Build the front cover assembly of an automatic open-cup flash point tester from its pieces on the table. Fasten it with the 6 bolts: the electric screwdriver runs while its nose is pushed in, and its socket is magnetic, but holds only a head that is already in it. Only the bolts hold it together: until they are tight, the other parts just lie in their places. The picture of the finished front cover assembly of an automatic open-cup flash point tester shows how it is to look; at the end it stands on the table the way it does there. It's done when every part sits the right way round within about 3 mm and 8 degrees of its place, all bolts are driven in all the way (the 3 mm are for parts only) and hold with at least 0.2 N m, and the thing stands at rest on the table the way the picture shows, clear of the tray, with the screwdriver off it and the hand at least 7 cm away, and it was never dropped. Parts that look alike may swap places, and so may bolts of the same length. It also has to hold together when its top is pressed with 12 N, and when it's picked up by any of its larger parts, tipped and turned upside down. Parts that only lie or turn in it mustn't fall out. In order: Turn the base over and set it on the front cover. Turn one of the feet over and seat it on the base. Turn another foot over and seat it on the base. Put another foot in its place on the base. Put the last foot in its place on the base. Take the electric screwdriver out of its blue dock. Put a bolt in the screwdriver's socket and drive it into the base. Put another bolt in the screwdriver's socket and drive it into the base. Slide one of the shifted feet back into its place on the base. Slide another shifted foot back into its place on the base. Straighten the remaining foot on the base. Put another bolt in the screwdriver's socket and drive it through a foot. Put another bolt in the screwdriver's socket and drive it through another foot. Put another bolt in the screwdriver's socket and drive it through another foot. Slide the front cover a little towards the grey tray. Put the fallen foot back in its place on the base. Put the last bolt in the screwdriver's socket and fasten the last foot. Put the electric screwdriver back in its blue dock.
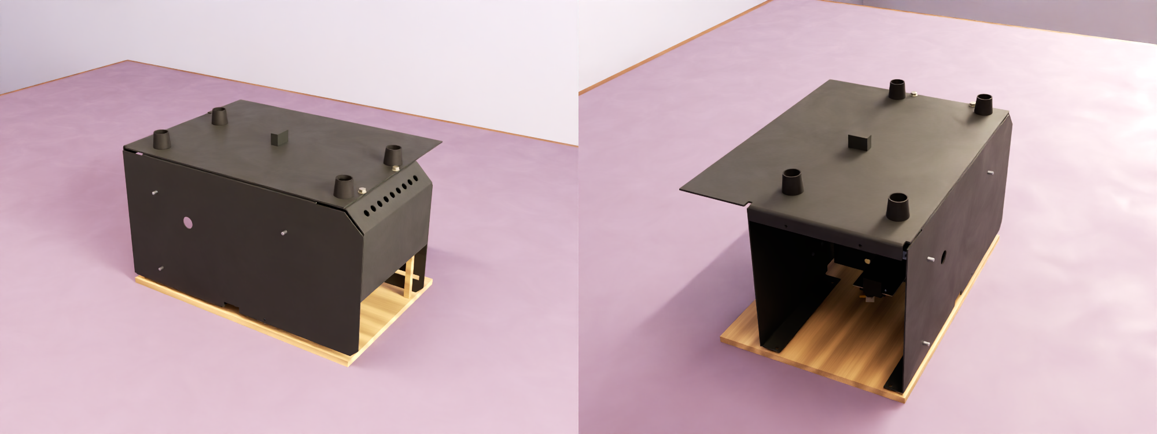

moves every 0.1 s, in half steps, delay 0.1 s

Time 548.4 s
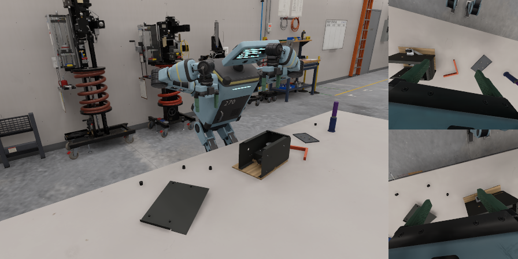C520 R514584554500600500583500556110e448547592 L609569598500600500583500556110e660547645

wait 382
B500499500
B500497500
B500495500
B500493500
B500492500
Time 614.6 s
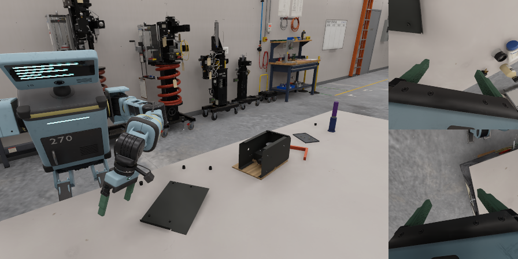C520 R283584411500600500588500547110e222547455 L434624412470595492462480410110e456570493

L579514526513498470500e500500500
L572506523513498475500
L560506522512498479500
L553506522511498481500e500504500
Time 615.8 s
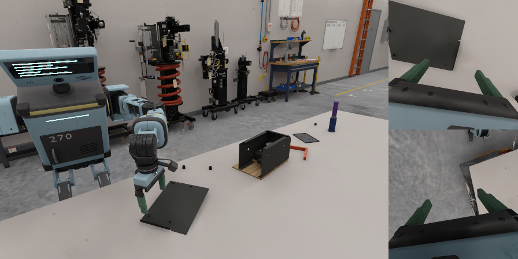C520 R283584411500600500588500547110e221546455 L462626421504599510462510408110e455569493

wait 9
R502502497499500497500
R504506491496498495500
R507512486496498492500e496510499
R511514481495498489500
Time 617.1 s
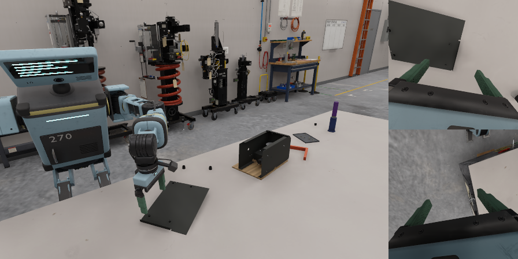C520 R283585410501600500588499547110e221547454 L462626421504599510462510408110e455569493

R513516475493496485500e494520501
R516522470490494483500
R519522465486494481500e491532499
R524524458484494477500e491532499
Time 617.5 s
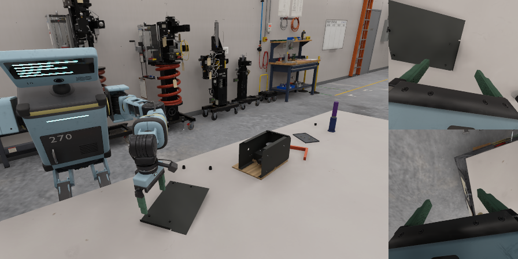C520 R286589405512599494586493550110e220552454 L462626422504599510462510408110e455570493

R529526454483492476500
R534528451480490476500e496546492
R539526447478490475500e497542493
R543524445475488473500e500550490
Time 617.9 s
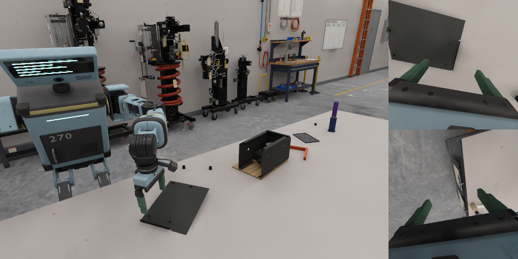C520 R292594395530594483581485557110e218560453 L462626421504599510462510408110e455569493

R549524444471486472500e502558490
R560520442468484473500e507556486
R565520445466484472500
R573508444462484471500e515552481
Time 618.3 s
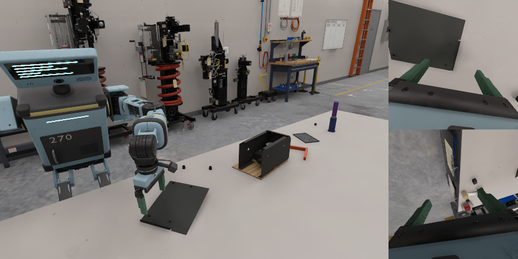C520 R303600383550581470571482568110e219572451 L462627422503599510462511408110e455570493

R579514453461482473500e522564476
R588498457456480472500e527558475
R594490466453480473500e533550474
R602484476448480474500e537548472
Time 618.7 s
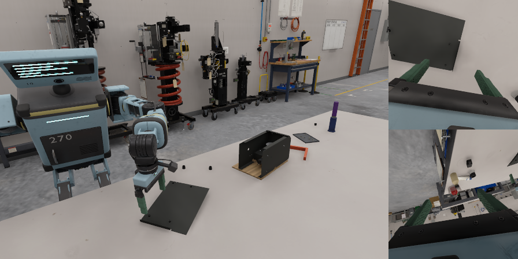C520 R317602373567561458559489580110e224584446 L462626421504599510462510408110e455569493

R604476487444480476500e540544470
R599462498439478479500e540532470
R586448506432478482500e535516473
R566438510426482488500e529502476
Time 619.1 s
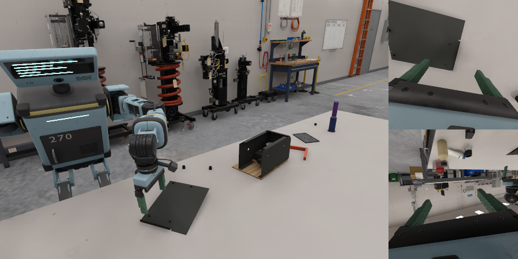C520 R342596369585525453544518588110e233594439 L462626421504599510462510408110e455569493

R550432508419488490500
R540432508416494491500
R539434510420496489500e527494475
R544448518436494487500
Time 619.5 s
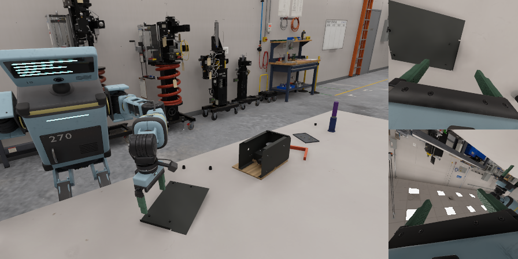C520 R354582371590491457539563568110e239592434 L462626421504599510462510408110e455569493

R547468523455488488500
R547480527465484491500e540506477
R548490533470482494500
R549500539473482496500e540512481
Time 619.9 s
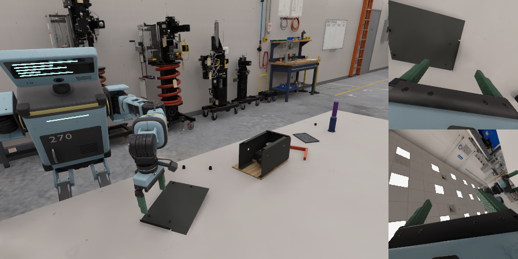C520 R364574375591468473541581542110e247593428 L462626421504599510462510408110e455569493

R548504543474480499500e540512481
R549510546474476502500e539508483
R546514549475476505500
R545522551475476507500e536502486
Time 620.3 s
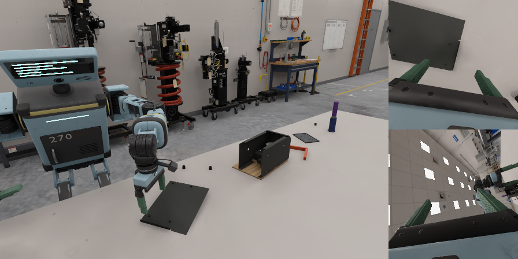C520 R375575384593464494536588531110e255596424 L462626421504599510462510408110e455569493

R542528548477476508500
R537532548480476511500e534502490
R534532546481478514500
R531536543481480514500e528500491
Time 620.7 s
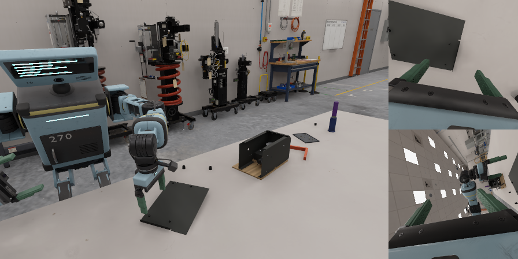C520 R384580395594471517525594521110e264596421 L462626421504599510462510408110e455569493

R527536538484482513500
R523536533485482514500e526500494
R518532530485484514500
R516532526486486513500
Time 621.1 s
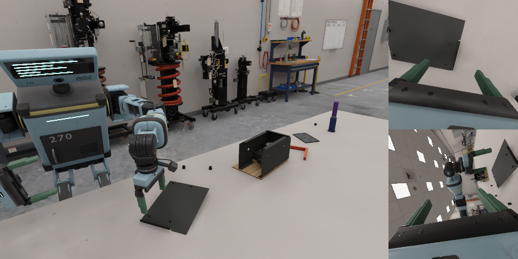C520 R390588404593484534513599511110e270596419 L462626421504599510462510408110e455569493

R512530521489488512500e518500495
R510526517490490510500
R507522515493492507500
R508514510495494507500
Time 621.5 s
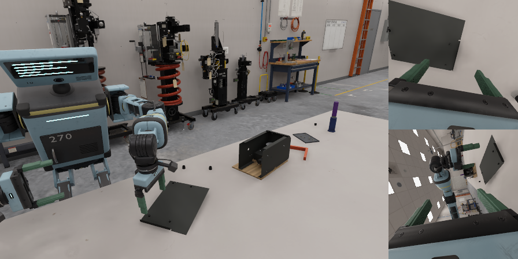C520 R393595409590495543504600503110e274595418 L462626421504599510462510408110e455569493

R504512508497496505500
R502506504498498503500
hold
R500500500
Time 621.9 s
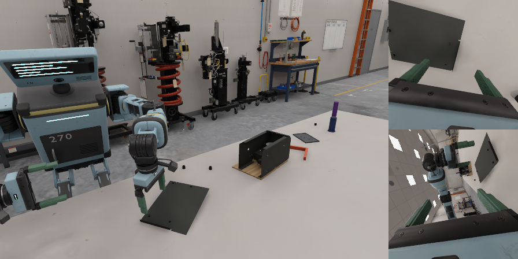C520 R394597410589499546500600501110e275594418 L462626421504599510462510408110e455569493

hold
hold
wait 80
L500504500500500500479
L500510500
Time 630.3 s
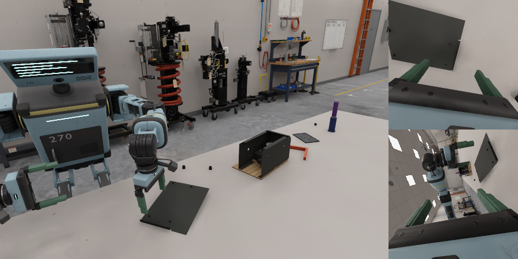C520 R394597411589500546500600501110e275594417 L462626421504599510462510408110e455569493

L500520500500498500466
L501532498
L501542498500500500471
L498546499
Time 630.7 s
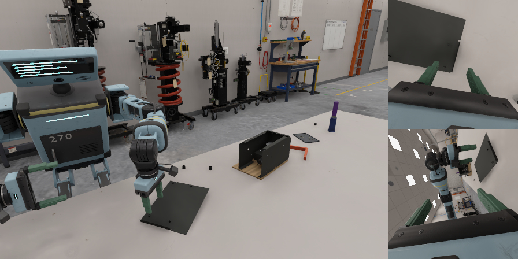C520 R394597411589500546500600501110e275594417 L462631421503599510463510408061e455571493

L498542499500500500482
L497542501
L500536500500500500494
L500530500
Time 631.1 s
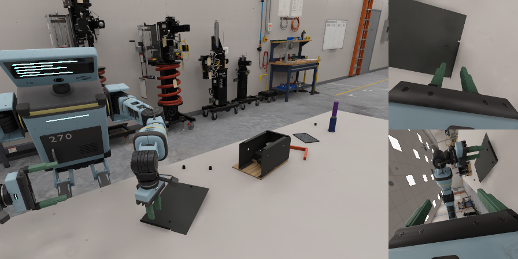C520 R394597411589500546500600501110e275594417 L461641421503599510463510408030e454576492

L498524499500500500494
L500522500
L500520500498500499497
L500518500
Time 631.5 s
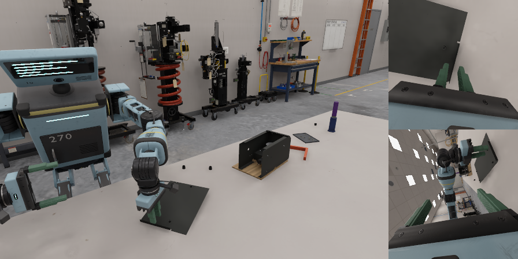C520 R394597411589500546500600501110e275594417 L461646421503599510463510408020e453579492

L500516500500500500500
L500510500
L500506500
hold
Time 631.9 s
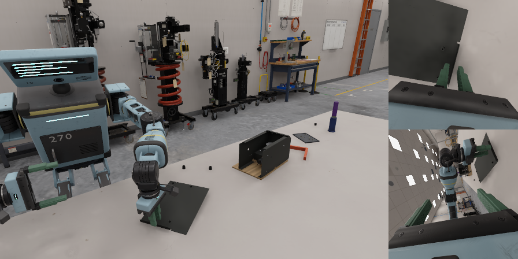C520 R394597410589500546500600501110e275594417 L461649421503599510463510408020e453581492

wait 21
L500502500
L500506500
L500510500
L500510500
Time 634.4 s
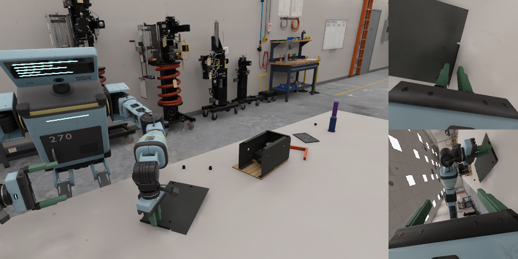C520 R394597411589500546500600501110e275594417 L461650421503599510463510408020e452582492

L499508502
L500508500
L502508501
L500508500
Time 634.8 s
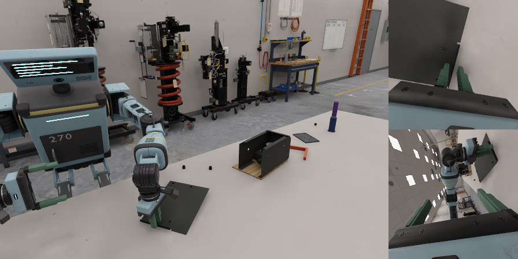C520 R394597411589500546500600501110e275594417 L461652421503599510463510408020e452583492

L501506498
L500506500
hold
L500504500
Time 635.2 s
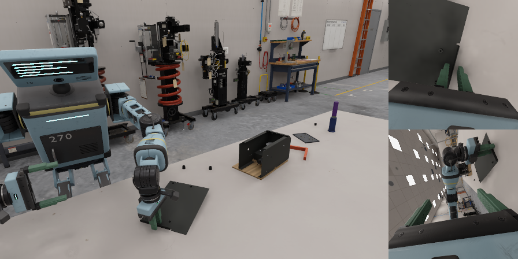C520 R394597411589500546500600501110e275594417 L461653421503599510463510408020e452584491

L500504500
L500504500
L500504500
L500506500
L500500500
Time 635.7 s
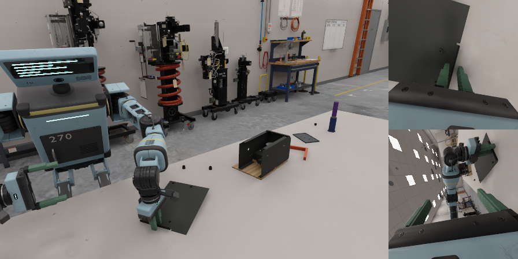C520 R394597411589500546500600501110e275594417 L461654421503599510463510408020e451584491

hold
hold
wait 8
L500500500500500500480
hold
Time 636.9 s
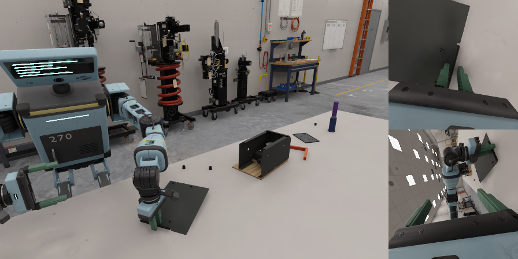C520 R394597411589500546500600501110e275594417 L461654421503599510463510408019e451584491

hold
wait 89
L500500500
L500498500499500502500
L500496500496500502500
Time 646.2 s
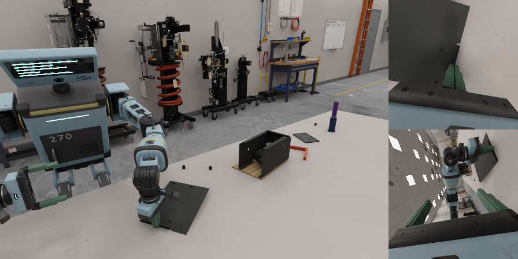C520 R394597411589500546500600501110e275594417 L461654421504599509463510408001e452584492

L502492501492500502500
L501488503489500505500
L501486503487500505500
L501484503487500505500
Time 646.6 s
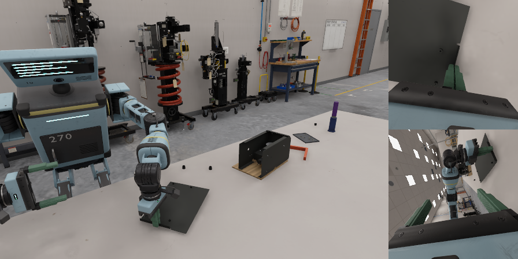C520 R394597410589500546500600501110e275594418 L461652421501600504463504407001e456583495

L503482502487500505500
L503480502485500507500
L503476502487500505500
L502474501487500505500
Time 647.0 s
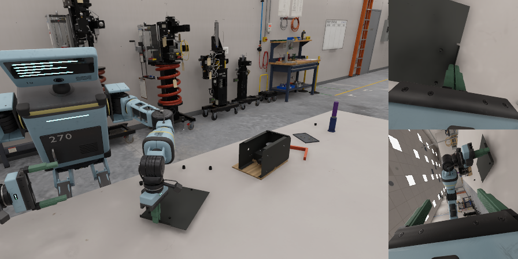C520 R394597410589500546500600501110e275594418 L462648422497600493463492408001e463582502

L501466503487500505500
L501462503487500505500
L501464503487500505500
L499466502487500505500
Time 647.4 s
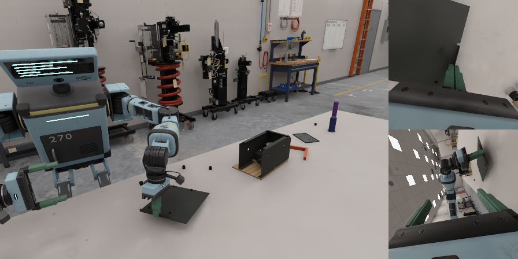C520 R394597411589500546500600501110e275594417 L462642422493598483464481409001e468580509

L499468502487500505500
L499472502488500504500
L500478500491500503500
L501486498
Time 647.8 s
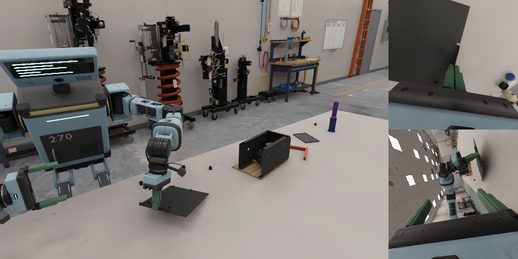C520 R394597411589500546500600501110e275594417 L462636423489596473465471411001e472578515

hold
hold
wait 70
L499496502
L499492502497502501500
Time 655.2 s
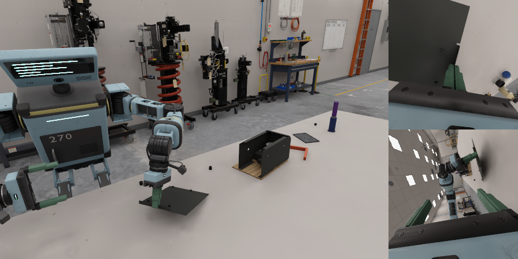C520 R394597410589500546500600501110e275594417 L462634423488595471465469412001e473578516

L499486502494500501500
L499478502492500504500
L501472503489500505500
L502468504487500505500
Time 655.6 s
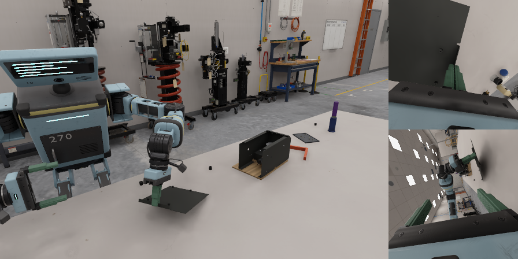C520 R394597410589500546500600501110e275594417 L462632423487594468465466413001e474578518

L503464507484500506500
L502456508480500508500
L503454509477502508500
L503452509476502510500
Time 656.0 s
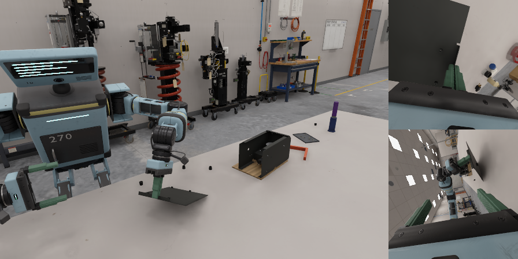C520 R394597410589500546500600501110e275594417 L462625424483588457467453418001e478577525

L505452511476500510500
L505452511476500510500
L504452512476500510500
L504456512476502510500
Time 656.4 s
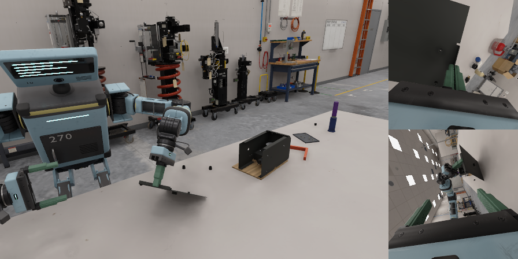C520 R394597410589500546500600501110e275594417 L464614427476578442471437428001e481578536

L505460513476502510500
L506458512474500509500e506500543
L505460511474500509500
L504462512474500509500
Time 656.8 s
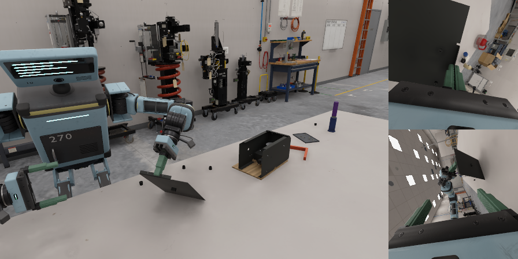C520 R394597410589500546500600501110e275594418 L465606429471564429477423441001e483579546

L504468512476500510500
L503466509476500510500
L501468506476500510500
L499468502474502509500
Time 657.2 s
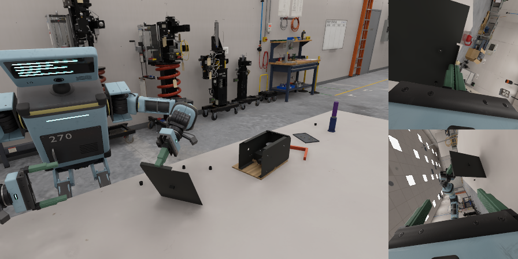C520 R394598410589500546500600501110e275594418 L466598432467547418483412456001e483581554

L499468502474502509500
L499468502476502510500
L494468501479504510500
L486468500480506508500
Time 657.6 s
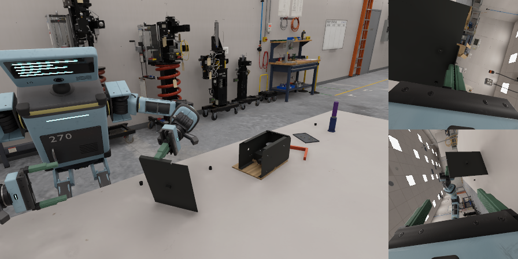C520 R394597410589500546500600501110e275594418 L465592432463527411490404474001e482585558

R502500501500500500492 L477470501480510508500
R505504503 L469476503482516509500
R508508506500500500484 L464478502484520509500
R513514509 L460482502487520505500
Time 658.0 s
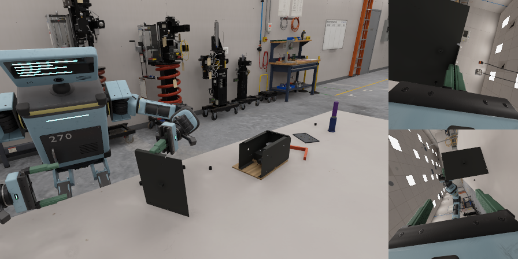C520 R395598411589500546500600501102e276594418 L461586432454511412496401490001e481591557

R516518511500502500492 L456484501489522505500
R516520511 L453488501492524504500
R518520513500502500492 L451490500495526504500
R519522511 L451492500495526504500
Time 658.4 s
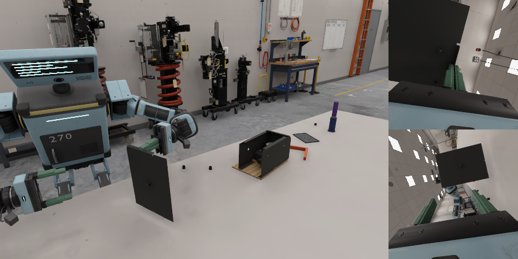C520 R398601413589500546500600501085e278596418 L452583432440503420499400497001e480596552

R519522511500500500491 L451492500496526502500
R519520511 L451494500497526501500
R518520513500502500492 L450496502497526501500
R518522513 L449498504497526501500
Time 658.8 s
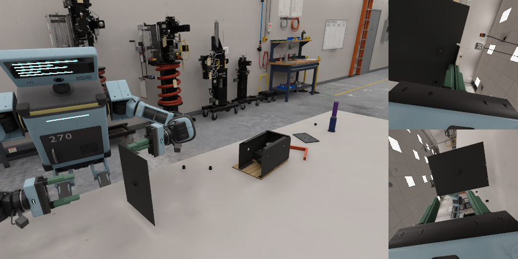C520 R402606415589500545500600501068e282599418 L441582432425500434500400499001e478599544

R520520514500502500496 L452498503497526501500
R519520511 L453496501499524502500
R516518509 L459496503499520502500
R510512507 L469496503497514501500
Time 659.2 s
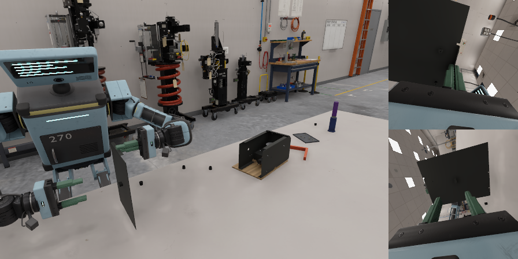C520 R406611418590500544500600501056e285603419 L431582433414499449501400500001e475601536

R505506503 L483498500498508499500
R503502502 L493498500
L499498502499502502500
hold
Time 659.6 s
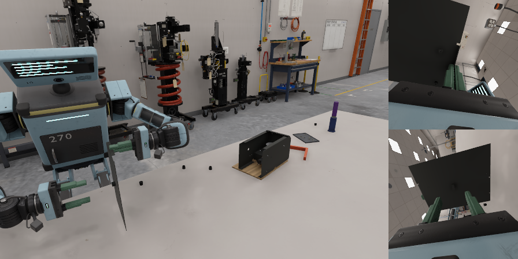C520 R408613419590500544500600501056e286604420 L426582433410500456500400500001e474601532

L500496500
hold
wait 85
R500500500500500500490
R503500502
